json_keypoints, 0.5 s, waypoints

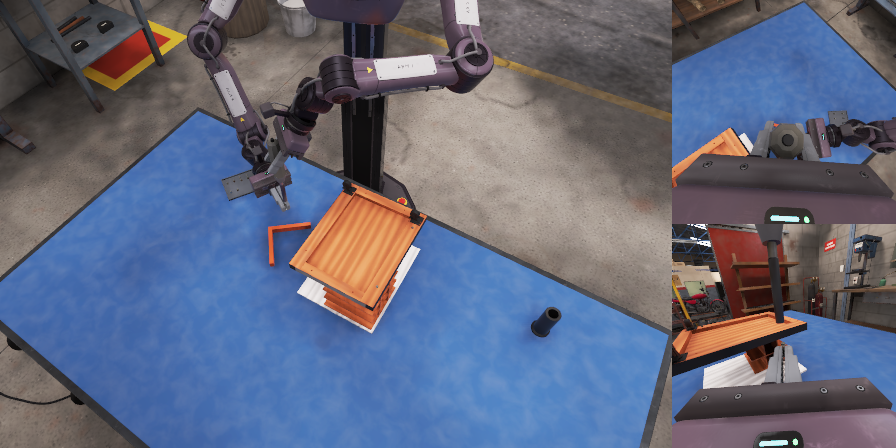R 519 -103 180, 75 65 -7, 65 -76 -1, 2. L 538 -102 376, 29 -51 -81, -87 -50 0, 29. Base. Camera 1208 247 1186, -54 -16 -83, -23 97 -4
{"right": {"points": [428.2, -181.4, 187.7, 511.3, -94.5, 179.8, 525.9, -111.4, 179.6]}, "left": {"points": [503.5, -41.4, 473.2, 516.7, -114.3, 375.6, 559.0, -90.0, 375.4]}, "base": [0.0, 0.0, 0.000]}

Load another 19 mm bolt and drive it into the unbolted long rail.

{"right": {"points": [433.3, -177.4, 186.8, 515.7, -89.6, 178.5, 531.9, -108.3, 178.3]}, "left": {"points": [503.3, -41.0, 461.4, 528.9, -106.8, 363.9, 546.4, -96.8, 363.8]}}
